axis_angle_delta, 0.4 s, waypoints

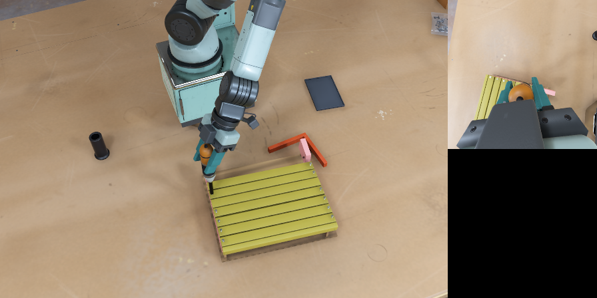R 369 -124 219, 13 -48 -87, -96 -27 0, 39. Camera 1105 -281 1219, -60 17 -78, 33 94 -5

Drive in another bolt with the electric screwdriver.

position: 0.0 0.0 -0.3; rotation: -0.14 -0.99 -0.05 0.3; gripper: 2.9
